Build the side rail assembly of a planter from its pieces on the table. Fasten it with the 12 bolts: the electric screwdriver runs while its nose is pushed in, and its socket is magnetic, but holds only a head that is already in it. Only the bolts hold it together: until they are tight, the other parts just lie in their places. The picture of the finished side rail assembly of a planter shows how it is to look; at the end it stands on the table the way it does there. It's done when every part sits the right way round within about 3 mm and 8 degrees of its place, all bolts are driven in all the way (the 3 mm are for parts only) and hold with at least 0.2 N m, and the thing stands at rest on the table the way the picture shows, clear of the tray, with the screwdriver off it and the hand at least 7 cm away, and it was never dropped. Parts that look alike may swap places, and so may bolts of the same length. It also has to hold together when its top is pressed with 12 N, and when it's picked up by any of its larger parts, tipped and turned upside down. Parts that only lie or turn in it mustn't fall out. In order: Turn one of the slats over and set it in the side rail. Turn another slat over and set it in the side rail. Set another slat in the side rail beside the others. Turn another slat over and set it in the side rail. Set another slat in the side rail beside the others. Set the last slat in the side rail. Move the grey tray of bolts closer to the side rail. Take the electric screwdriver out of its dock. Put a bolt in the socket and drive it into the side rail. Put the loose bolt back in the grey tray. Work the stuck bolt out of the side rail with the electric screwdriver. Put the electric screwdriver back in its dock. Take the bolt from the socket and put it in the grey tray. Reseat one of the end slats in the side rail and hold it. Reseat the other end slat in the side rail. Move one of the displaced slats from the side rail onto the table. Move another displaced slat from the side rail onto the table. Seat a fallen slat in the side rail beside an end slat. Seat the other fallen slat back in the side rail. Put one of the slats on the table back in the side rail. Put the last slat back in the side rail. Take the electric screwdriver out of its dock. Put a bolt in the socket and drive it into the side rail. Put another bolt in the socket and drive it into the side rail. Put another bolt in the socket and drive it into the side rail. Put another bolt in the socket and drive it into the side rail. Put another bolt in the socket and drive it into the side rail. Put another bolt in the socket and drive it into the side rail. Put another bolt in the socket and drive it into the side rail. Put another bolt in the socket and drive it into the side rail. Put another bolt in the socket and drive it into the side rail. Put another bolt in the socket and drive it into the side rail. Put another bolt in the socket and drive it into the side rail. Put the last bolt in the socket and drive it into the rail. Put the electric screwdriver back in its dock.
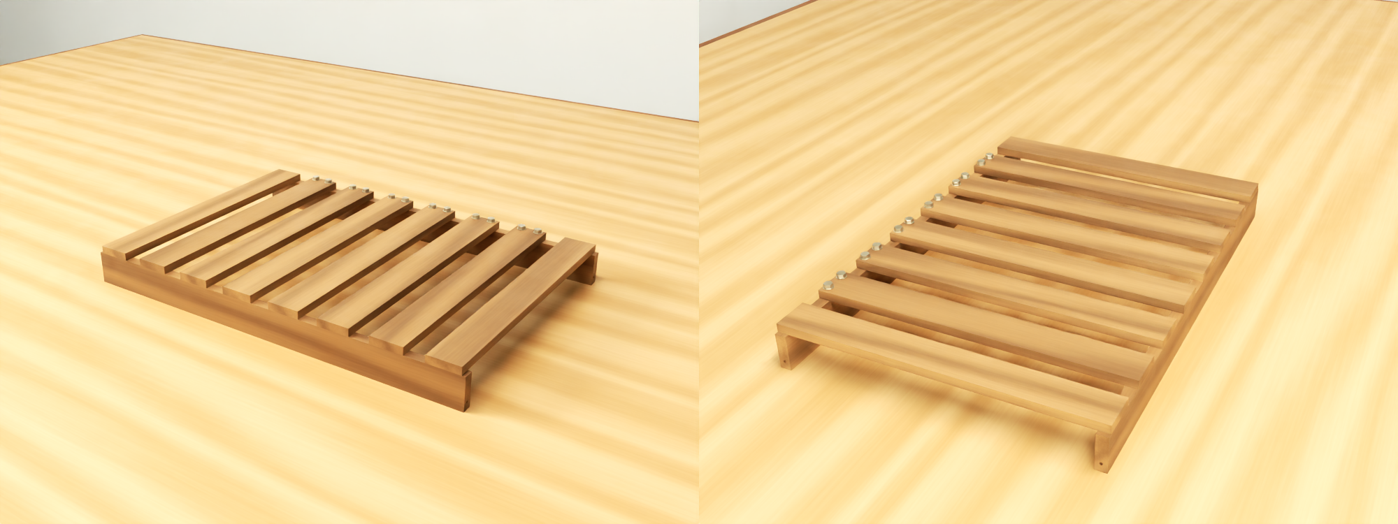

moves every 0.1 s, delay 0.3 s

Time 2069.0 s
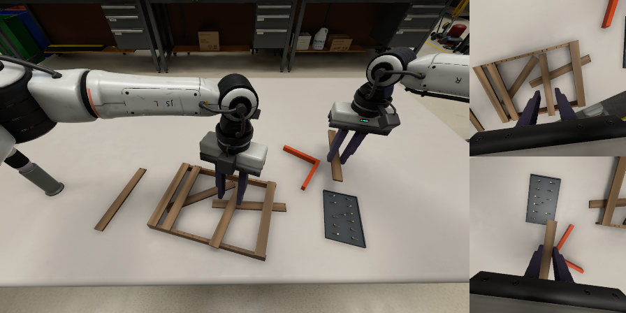C547 R572607344500600498404501527024e612525280 L495609311496599488594499465038e426533303 E500548

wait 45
L500502500
L500505499
L499511498
L499517497
L499520497
L499518497
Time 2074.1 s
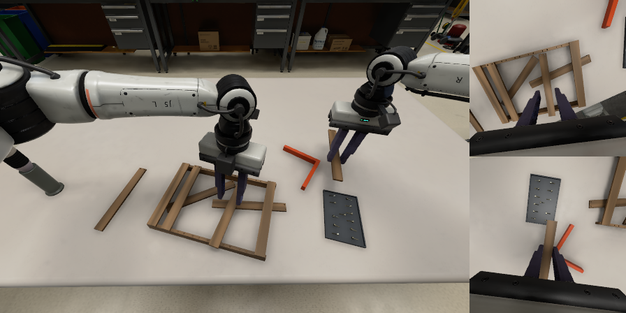C547 R572607344500600499404501528024e612525280 L495610311497599488594499465038e425533303 E500548

L498516497
L499512498500499500500
L500510499
L500509499
L499508499
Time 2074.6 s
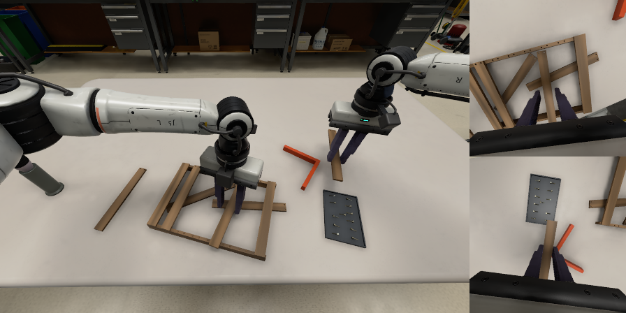C547 R572607344500600499404501527024e612525280 L494619310497599488593499465038e425538303 E500548

L500505500
L500502501
hold
hold
L500500500500500500462
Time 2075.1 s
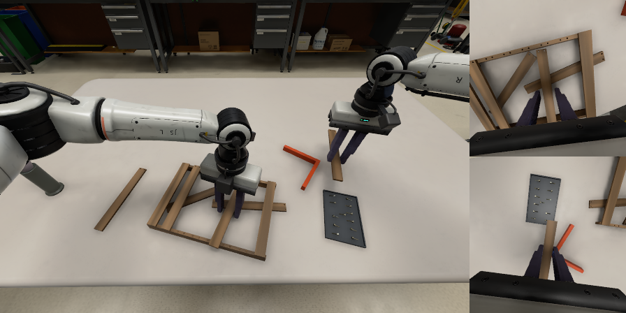C547 R572607344500600499404501528024e612525280 L494624309497599488594499465038e425541303 E500548

hold
hold
hold
hold
hold
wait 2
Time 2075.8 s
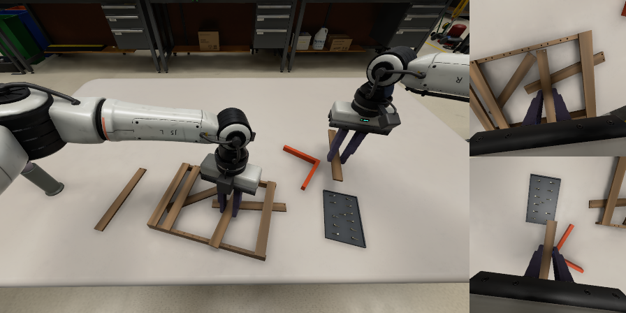C547 R572607344500600499404501528024e612525280 L494624309497599488594499465024e425541303 E500548

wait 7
L500498500
L500496500
L500491500
L500485499
L498478499
L495474499
L487477502
L477483504501499500500
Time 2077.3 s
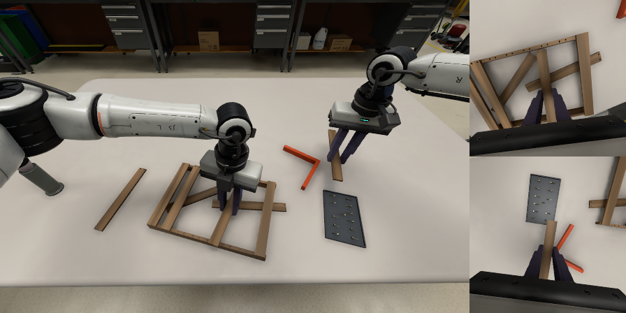C547 R572607344500600499404501528024e612525280 L494620309497599488594499465024e425539303 E500548

L468490507502498499500
L460496509502498499500
L456500510502498500500
L454502510502498500500
L454503510502498500500
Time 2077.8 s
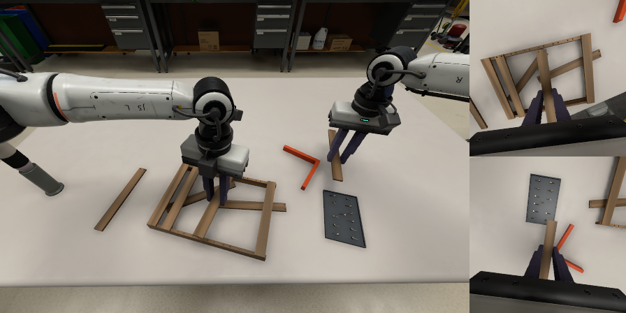C547 R572607344500600499404501528024e612525280 L487610310498599489594499466024e414533300 E500548

L454502510503498500500
L454502509503499500500e466497476
L453502510502498500500
L454504510502498500500
L457506511502498499500
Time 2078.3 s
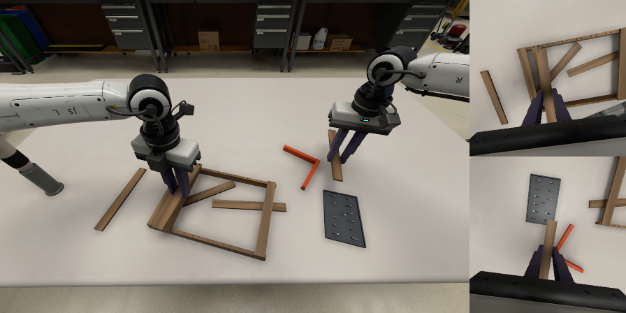C547 R572607344500600499404501527024e612525280 L460610316500600494595499470024e393533290 E500548

L464509509502498499500
L472513506502499500500
L483519504
L492522503
L497523502
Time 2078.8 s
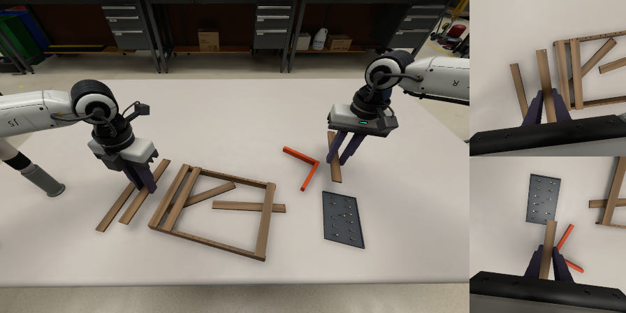C547 R572608344500600499404501528024e612525281 L436615322502600498596498474024e378536277 E500548

L499521501
L499516501
L499510500
L500505500
L500502500
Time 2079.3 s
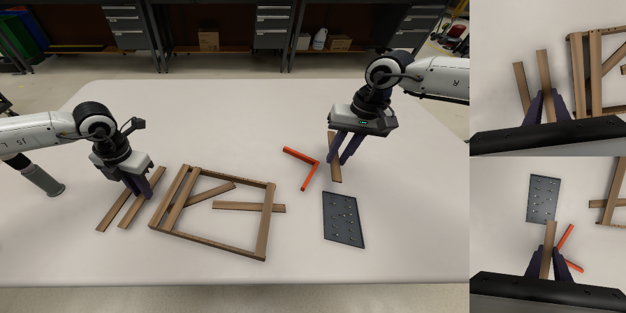C547 R572608344500600499404501528024e612525281 L431625323501600499596499474024e377540275 E500548

L500501500
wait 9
L500501500500500500514
L500501500500500500512
hold
hold
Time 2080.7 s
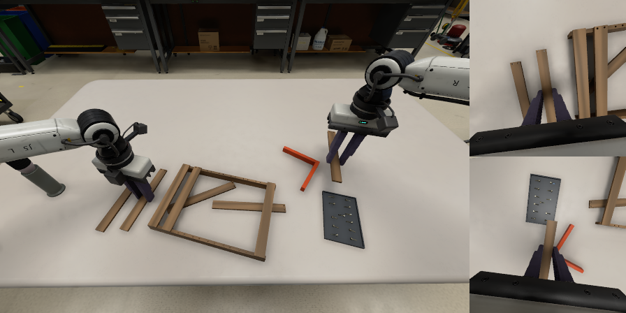C547 R572608344500600499404501527024e612525281 L431629324501600499596499474024e377541275 E500548

L501499499
L500495499
L500488500
L502480501500501500500
L508477501500504500497
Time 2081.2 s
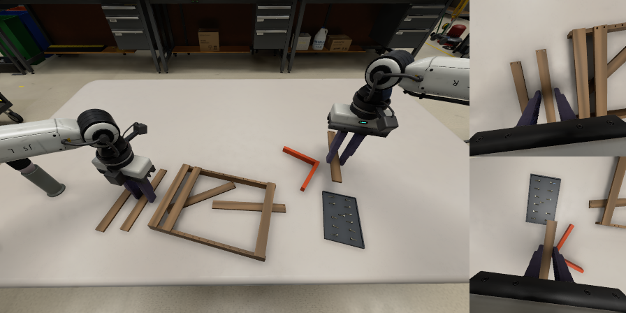C547 R572608344500600499404501528024e612525281 L431629323501600499596499474036e377541275 E500548

L515479500500509500507
L524483500500515500500
L533489500500520500500
L538493500500523500500
L541494501500525500500
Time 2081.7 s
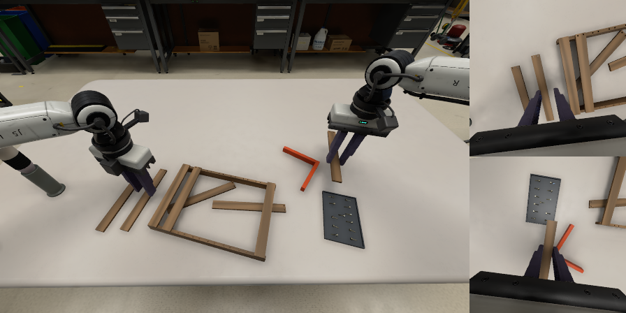C547 R572608344500600499404501528024e612525281 L436618324501600500593499464033e378538276 E500548

L542494501500525500500e528495524
L542494500500525500500
L539495500500523500500
L535496500500521500500
L529496500500517499500
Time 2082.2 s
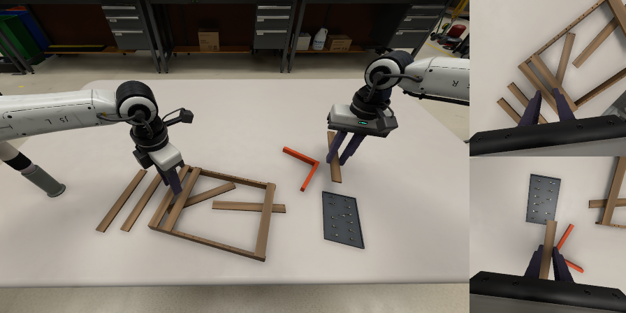C547 R572608344500600499404501527024e612525281 L457615324500600499568499427033e390537288 E500548

L520497500500512499500
L511498500500507500500
L505499500
hold
hold
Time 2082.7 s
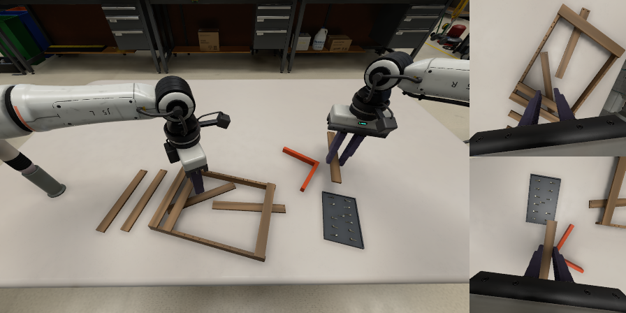C547 R576607339500600499404501528024e615523276 L475611319500600499541499409033e406534292 E500548

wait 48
L500502500
L500505500
L500511500
L500518500
L500522500
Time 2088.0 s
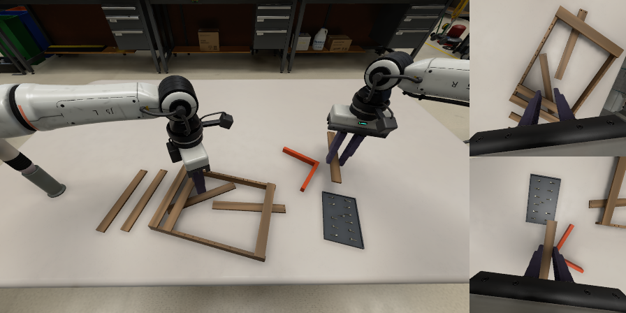C547 R576607339500600499404501528024e615523276 L476611319500600499540499408033e407534292 E500548

L500522500
L500519501500500499500
L499515501
L499512500
L500510500
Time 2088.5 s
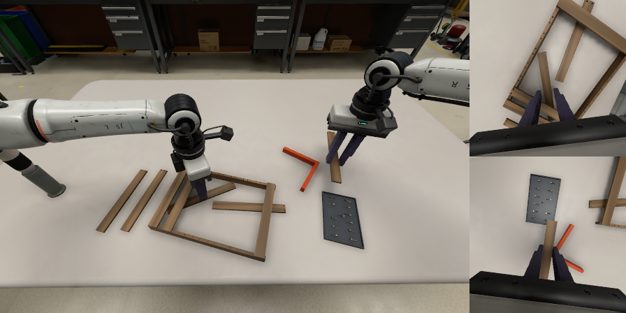C548 R576607339500600499404501528024e615523276 L476620319500600499540499408033e408539293 E500548

L501508501
L500505501
L500503500
hold
hold
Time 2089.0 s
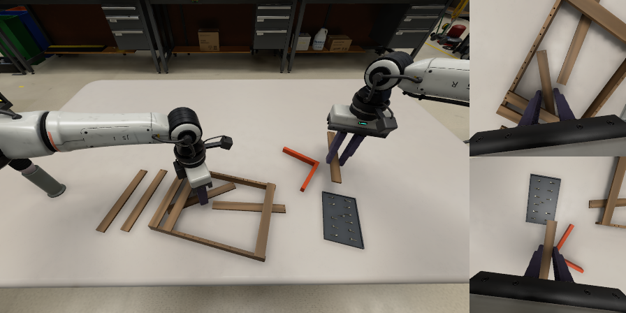C547 R576607339500600499404501528024e615523276 L476627320501600499540498408033e409542293 E500548

L500500500500500500467
hold
hold
hold
hold
hold
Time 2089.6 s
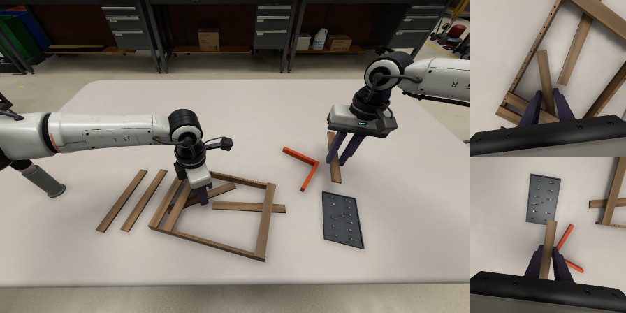C547 R576607339500600499404501528024e615523276 L476627320501600499540498408024e409543293 E500548

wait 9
L500499499
L500497499
L500495498
L501495497
L502495497
L505496496
L508498494
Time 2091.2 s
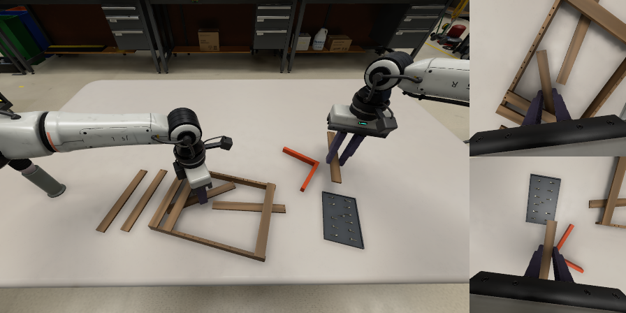C547 R576607339500600499404501528024e615523276 L476626319501600499540499408024e408542292 E500548

L512500493500499500500
L516500492
L519500492500498500500e515498506
L519500492
L518499491500498500500
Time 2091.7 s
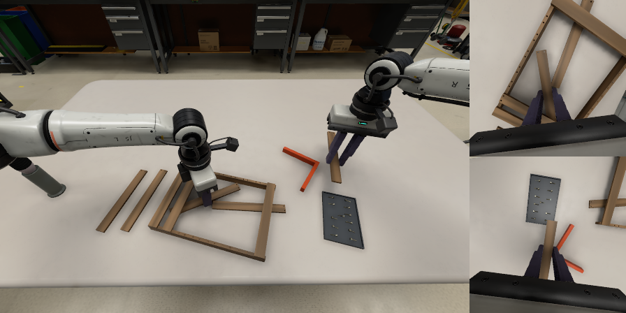C547 R576607339500600499404501528024e615523276 L480625316501600499541499409024e410542293 E500548

L517499491500498500500
L516496492
L513492494500499500500
L508487496
L503483498500498500500
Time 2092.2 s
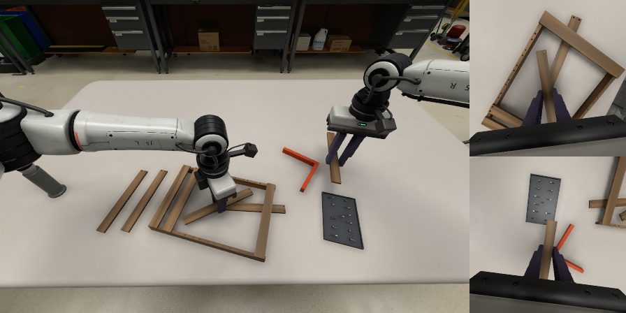C548 R576607339500600499404501528024e615524276 L491625311500600499544499410024e418542296 E500548

L497482499500494500500
L491483501500489501500
L486487503501483503500
L481492505502477505500
L478495506503472506500
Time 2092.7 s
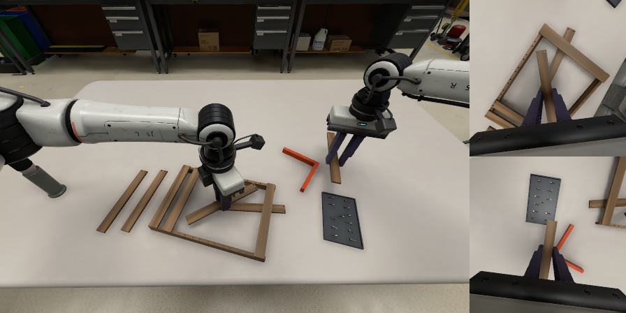C547 R576607339500600499404501528024e615524276 L493618310500600499548499412024e420539297 E500548

L475497506504470507500
L475499506505472507500
L477499506505474506500
L482499505504479505500e498494499
Re500503499 L488499504503486504500
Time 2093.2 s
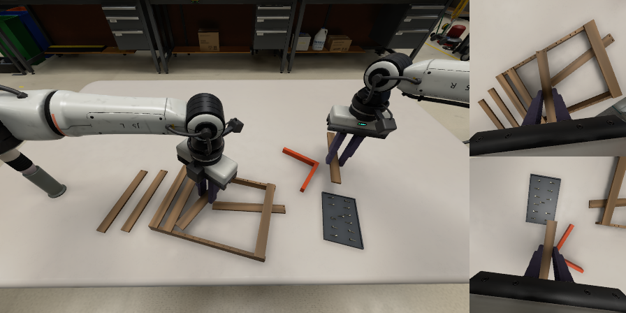C547 R576607339500600499404501528024e615524276 L481613312490599503584510447024e416535296 E500548

L494500502502493502500e500497500
hold
hold
L500501499500500500500
hold
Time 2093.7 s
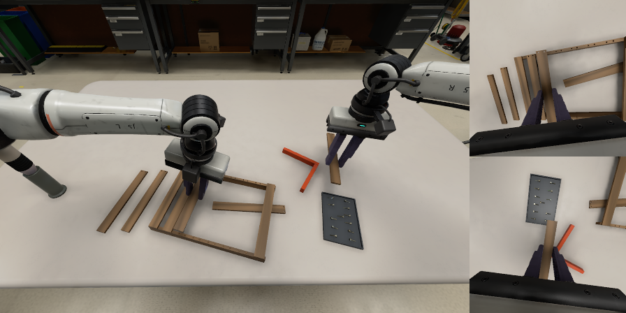C548 R576608339500600498404501528024e615525276 L474613315482598505595518473024e415534295 E500548

hold
L500500500
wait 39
L500502500
L500505500
L500509500
L500514500
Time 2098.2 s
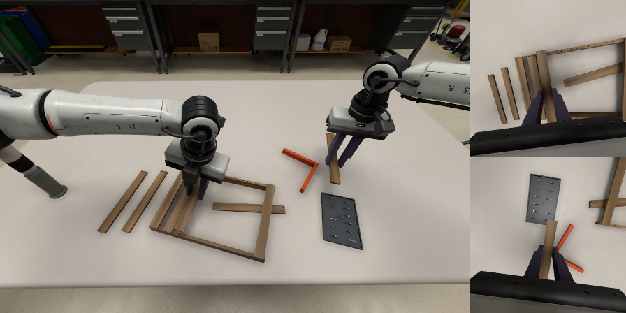C547 R576608339500600499404501528024e615525276 L474614314482598505595518473024e415534295 E500548

L500516500
L500514499
L500509499
L500505500
hold
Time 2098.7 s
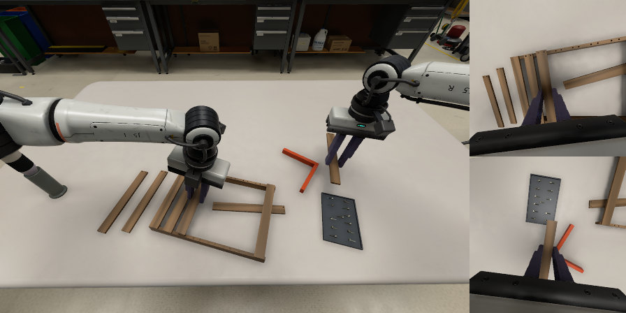C547 R576608339500600499404501528024e615525276 L474620314482598505595518473024e415537296 E500548

hold
hold
hold
hold
hold
hold
hold
hold
hold
hold
hold
hold
hold
hold
hold
hold
hold
hold
hold
hold
hold
hold
hold
hold
L500501500
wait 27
L500500500
L500500500500500500515
L500500500500500500509
hold
hold
L500498500
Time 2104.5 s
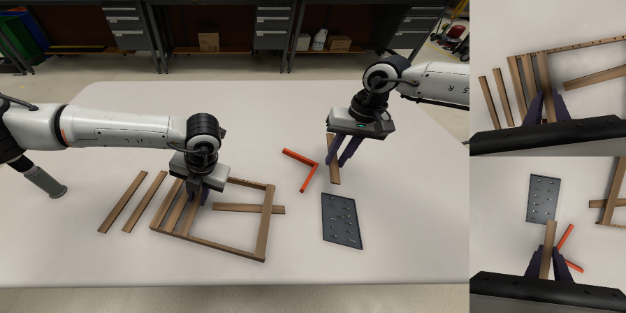C548 R576608339500600499404501528024e615525276 L474622314482598505595518473024e415539296 E500548

L500494500
L501488501
L502480500500501500500
L506476500499506500507
L510478499497512499500
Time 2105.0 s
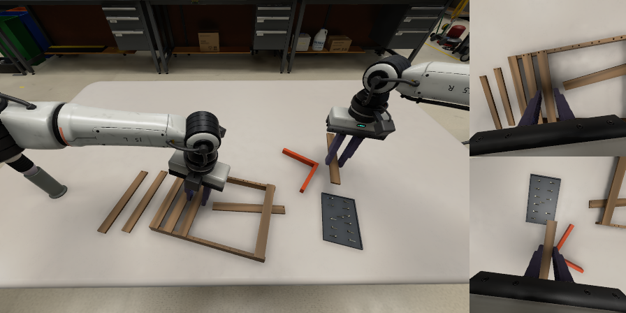C548 R576608339500600499404501528024e615525276 L474621314482598505595518473033e415538295 E500548

L517484499495519498500
L523493499495525498500
L527499498495529497500
L528502498495530497500
L528502498495531497500
